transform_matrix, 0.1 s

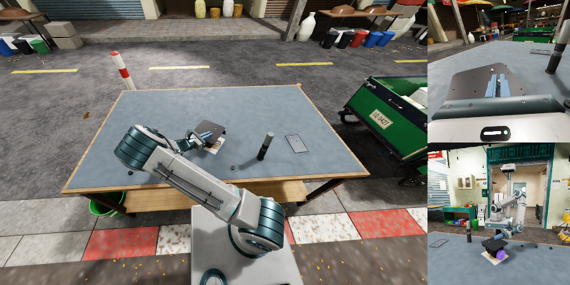R 556 112 129, 55 -81 -19, -83 -56 1, 6. Base. Camera -1 143 753, 62 -6 -78, -10 -99 0
matrix: 0.114 -0.826 0.552 0.556 -0.155 -0.564 -0.811 0.112 0.981 0.007 -0.192 0.129; gripper: 0.006
base: 0.000 0.000 0.000

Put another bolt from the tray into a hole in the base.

matrix: 0.114 -0.825 0.553 0.556 -0.155 -0.564 -0.811 0.112 0.981 0.006 -0.193 0.128; gripper: 0.000
